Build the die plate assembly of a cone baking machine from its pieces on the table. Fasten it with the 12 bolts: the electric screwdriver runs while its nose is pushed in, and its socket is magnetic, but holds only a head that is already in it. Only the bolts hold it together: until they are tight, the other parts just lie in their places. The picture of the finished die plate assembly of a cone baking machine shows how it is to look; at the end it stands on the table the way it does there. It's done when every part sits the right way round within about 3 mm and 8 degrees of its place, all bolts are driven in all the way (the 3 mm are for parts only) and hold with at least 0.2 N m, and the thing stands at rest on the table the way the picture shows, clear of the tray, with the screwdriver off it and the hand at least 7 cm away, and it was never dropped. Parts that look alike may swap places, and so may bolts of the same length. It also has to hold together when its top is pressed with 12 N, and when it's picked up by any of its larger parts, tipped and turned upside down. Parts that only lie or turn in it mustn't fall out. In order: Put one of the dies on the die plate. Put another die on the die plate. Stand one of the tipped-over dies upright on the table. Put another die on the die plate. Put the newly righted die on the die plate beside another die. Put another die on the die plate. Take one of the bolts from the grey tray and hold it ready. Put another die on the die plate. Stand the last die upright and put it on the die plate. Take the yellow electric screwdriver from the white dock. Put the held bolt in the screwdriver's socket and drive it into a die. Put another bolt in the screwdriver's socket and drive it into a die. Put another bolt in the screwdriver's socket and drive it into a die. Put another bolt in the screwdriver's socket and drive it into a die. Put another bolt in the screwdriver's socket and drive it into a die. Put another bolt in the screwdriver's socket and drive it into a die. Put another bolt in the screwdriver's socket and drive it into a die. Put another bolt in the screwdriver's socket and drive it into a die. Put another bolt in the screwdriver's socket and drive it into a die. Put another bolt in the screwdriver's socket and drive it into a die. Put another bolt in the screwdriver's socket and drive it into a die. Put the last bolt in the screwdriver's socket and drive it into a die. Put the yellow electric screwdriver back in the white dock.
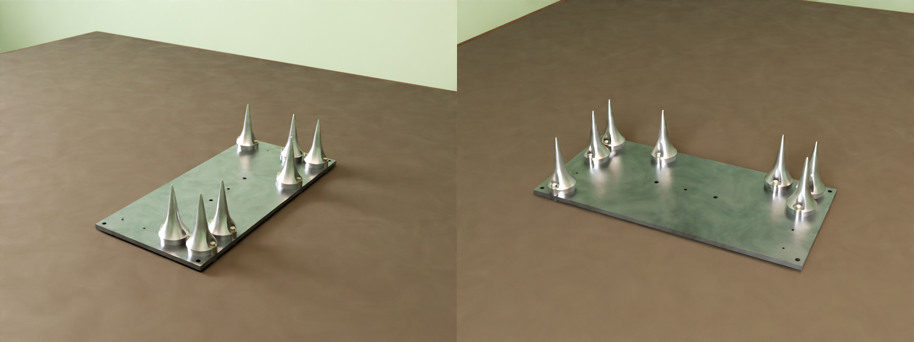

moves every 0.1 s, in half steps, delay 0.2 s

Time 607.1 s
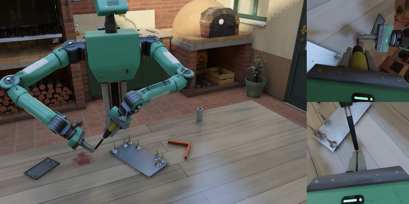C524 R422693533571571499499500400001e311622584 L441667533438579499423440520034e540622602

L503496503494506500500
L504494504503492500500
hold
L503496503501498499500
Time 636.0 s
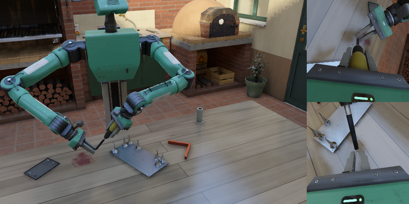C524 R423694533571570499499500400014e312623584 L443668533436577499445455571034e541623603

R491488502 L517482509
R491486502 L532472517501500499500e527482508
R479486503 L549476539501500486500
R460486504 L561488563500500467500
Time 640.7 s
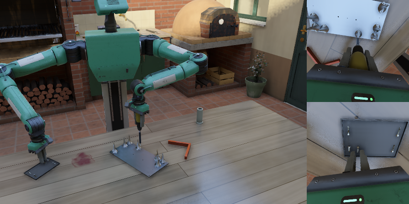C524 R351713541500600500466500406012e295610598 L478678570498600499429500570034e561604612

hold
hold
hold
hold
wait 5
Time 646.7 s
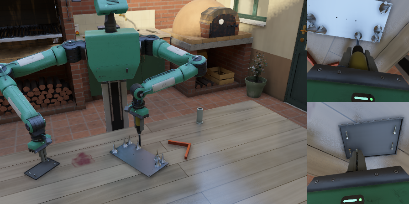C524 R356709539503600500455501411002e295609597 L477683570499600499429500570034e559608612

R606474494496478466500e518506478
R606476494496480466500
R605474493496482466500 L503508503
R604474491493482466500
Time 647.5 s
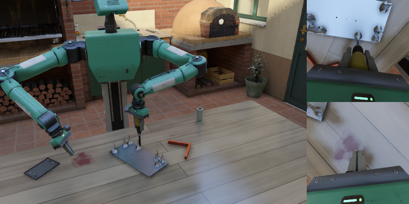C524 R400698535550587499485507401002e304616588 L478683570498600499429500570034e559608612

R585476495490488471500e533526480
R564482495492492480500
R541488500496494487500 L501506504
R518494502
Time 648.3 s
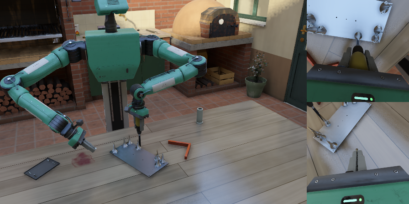C524 R423692533571571499498500400002e312622584 L477684570499600499429500570034e559608612

hold
L503508503
L501510501
hold
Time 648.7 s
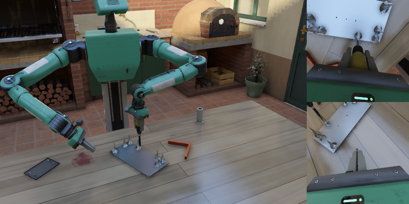C524 R423692533571571499498500400002e312622584 L477684570499600499429500570034e559608612

hold
hold
L503508503
hold
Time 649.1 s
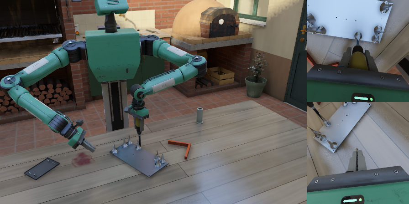C524 R423692533571571499498500400002e312622584 L477684570499600499429500570034e559608612

hold
hold
hold
hold
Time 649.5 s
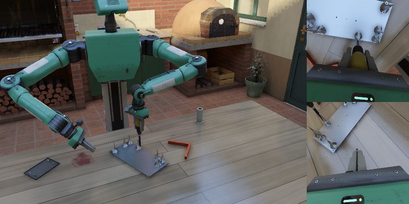C524 R423692533571571499498500400002e312622584 L477684570499600499429500570034e559608612

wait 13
L501498504
L500478503
L499454501e502472496
L494426497
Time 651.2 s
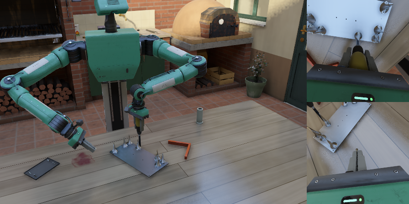C524 R423692533571571499498501400002e312622584 L477684570499600499429500570034e559608612

L482420487500500508500
L464432467500498524500
L447454448499496537500
L437472435500496544500e485532492
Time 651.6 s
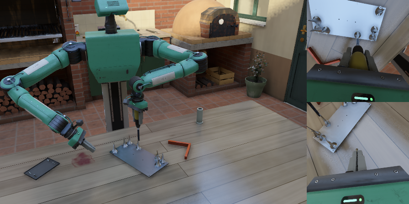C524 R423692533571571499498501400002e311623584 L476671568496600499429498570034e560601611

L431480428501496548500
L428480428501496548500
L430482434501496545500
L440482441501494543500
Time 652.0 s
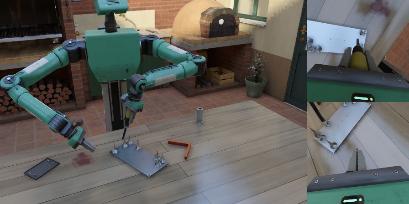C524 R423692533571571499498500400002e312622584 L462663555466594500431475568034e556607609

L452492457500496533500e471542489
L465508477499498517500
L478516491
hold
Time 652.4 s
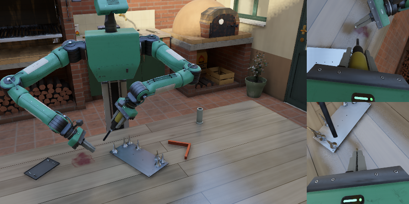C524 R423692533571571499498501400002e311622584 L448660542439580501440454566034e549618606

L500500503
hold
hold
hold
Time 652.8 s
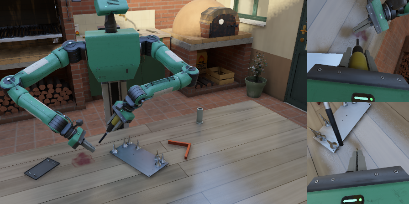C524 R423692533571571499498501400002e311622584 L445663540438578500441453566034e547620605

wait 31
L500498492504494502500
L497502476510486502500
L494504467513482502500
L494502470511482500500
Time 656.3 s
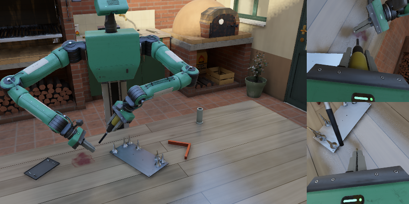C524 R423692533571571499498501400002e311622584 L445663539438578500440452564034e546620605

L495502480507486502500
L496504490
R501496504 L499502496500498500500
hold
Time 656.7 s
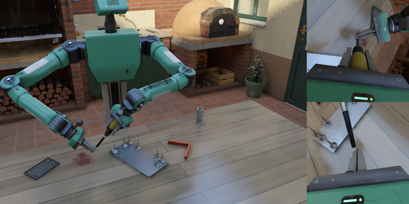C524 R423692533571571499498501400002e311622584 L443665533437578499433447552034e542620602

hold
hold
L501496504
hold
hold
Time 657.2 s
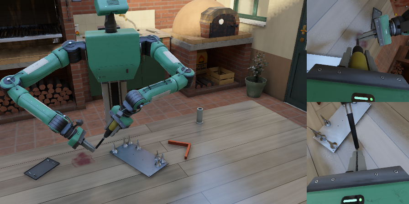C524 R423692533571571499498501400002e311622584 L443665532437578498433447551034e541621602

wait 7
L501498504
L500498506
L498500504
L498500504
L498500504
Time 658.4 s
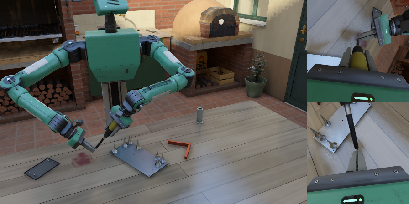C524 R423692533571571499498501400002e311622584 L443666532437578498433447551034e541621602

hold
L500498503503496500500
L500498503508490500500e495494494
L500498503503498500500
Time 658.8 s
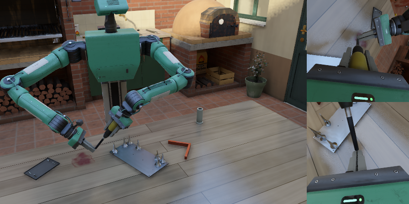C524 R423692533571571499498501400002e311622584 L442666532437578498432446550034e540621602

R501496501499500499500 L500498503489516500500
L501496504487516501500
L504496504500500500500
L504496504506492500500
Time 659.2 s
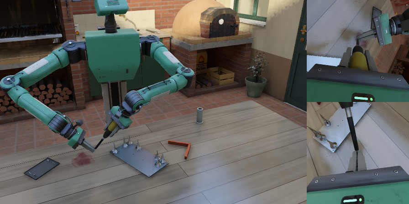C524 R423692533571570499498500400002e311623584 L442666532437578499434448554034e540621602

L503496503
hold
L500496503501500499500
hold
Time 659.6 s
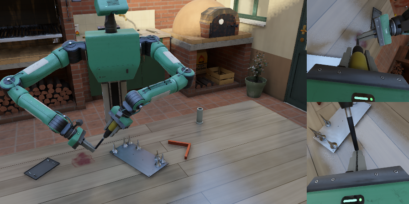C524 R423692533571570499498500400002e311623584 L442666532437577498433446551034e541621602

hold
hold
hold
hold
L503496503
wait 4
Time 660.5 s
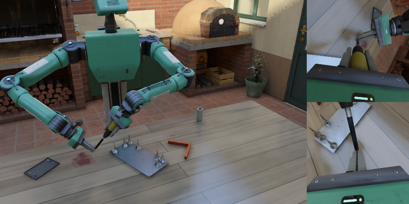C524 R423692533571570499498500400002e311623584 L442666532437578498432447551034e540621602

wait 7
R503500503499500501514
R503500503499500501512
hold
hold
hold
hold
R500496503
R497494503 L503494503
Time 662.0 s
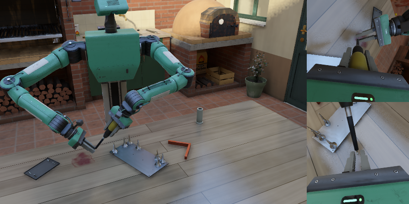C524 R423692533571571499498500400014e311623584 L442666532437578499432447551034e540620602

R496492504 L504492504
R494490503 L510482507
R491490502 L518470513
R479488503 L513474526499500484500
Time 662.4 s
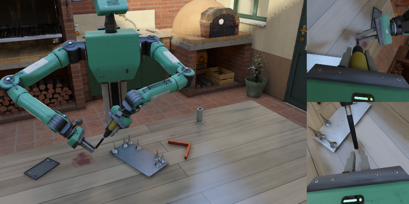C524 R422691533571571499498500400014e311622584 L442665533437578499432447551034e541620602

R462488506500498500500 L503492541500500465500e492442483
R456494505490482504500 L488502555499500455500
R464504506475462512500 L484506559499500452500
R470510506467450517500 L484508559502500452500
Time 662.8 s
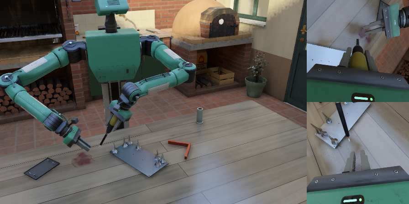C524 R416689533571571499501499400014e307621587 L444662539452588498424459551034e542613601

R470510506464446517500 L486508559500500453500e439444469
R464512506462446518500e502492496 L489516553500500459500
R460514507462446518503 L491526546500500467500e448480480
R459516505464446517500 L496540531501498480500
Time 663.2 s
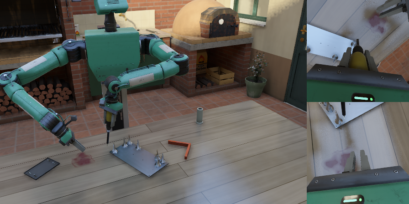C524 R408691534561579506539477411014e306619588 L440665551486599497415489551034e533600595

R459510503464446517497 L500542511
R459516505464446517500 L504546507
R459514503464446517500 L505532506
R457514504470444517500 L503516506
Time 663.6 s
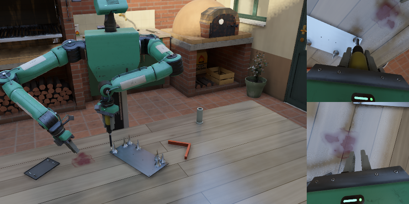C524 R399696535547588505574463444011e305617588 L439675556499600498413500550034e525599592

R459514505477440516500
R457514507482438516500
R457514507485436516500
R459514508487436518500
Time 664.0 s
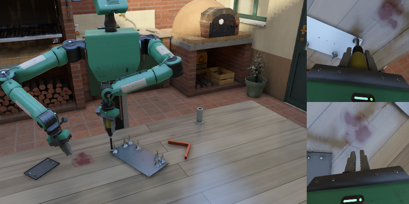C524 R389699536534594503594466490012e303616590 L440678557498600497414500550034e525602592

R459512508487436518500
R459512505488436517500
R460512504488436517500
R465512503487436518500
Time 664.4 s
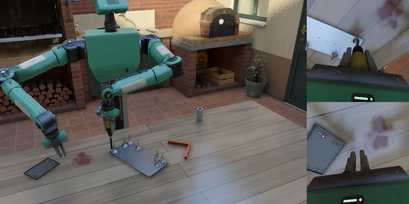C524 R379703537519598507590480539012e303615590 L440678557498600497414500550034e525602592

R469510502487438518500e505492490
R470514503490448515500 Le497496497
R469520504493462510500e497502503
R476526506497480506500
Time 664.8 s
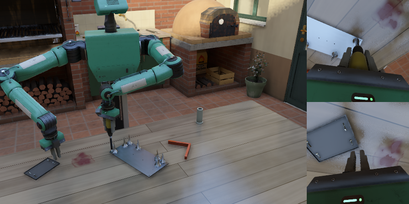C524 R372706537504600503563495577012e303614589 L440678557498600497414500550034e525603592

R490530504497494503500
R501524501
R503508500500500500500
hold
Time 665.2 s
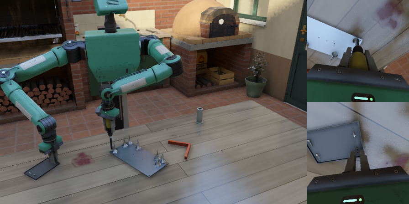C524 R367712537500600500552500585012e303615590 L440678557498600497414500550034e525601592

hold
hold
hold
hold
hold
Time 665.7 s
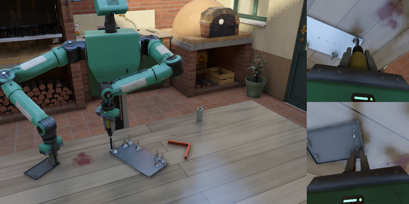C524 R368713537500600501552499585012e303615589 L440678557498600497414500550034e525601592

hold
hold
hold
hold
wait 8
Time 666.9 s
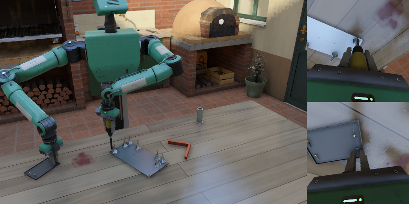C524 R368713537500600501552499585012e303615589 L440678557498600497414500550034e525601592

hold
hold
hold
hold
hold
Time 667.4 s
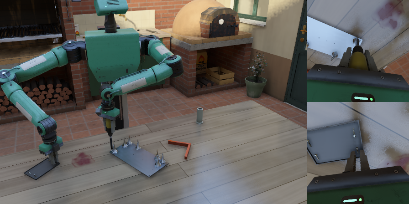C524 R368713537500600501552499585012e303615589 L440678557498600497414500550034e525601592

hold
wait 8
R500496506500500500488
R495494513 L504498504
R494494517 L505498506
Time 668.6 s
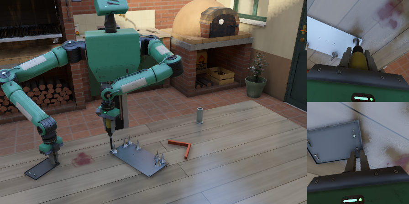C524 R368713537500600501552499585012e303615589 L440678557498600497414500550034e525601592

R497498511 L505500506
R500502506
R501504501 L501500501
R500502500 L501500501
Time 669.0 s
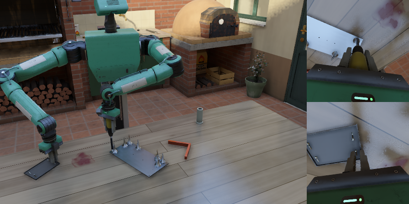C524 R367713539500600501552499585012e301615591 L440679557498600497414500550034e526601592

R499500499
R497498497 L501500504
R497498494 L501502501
R496498493 L501502501
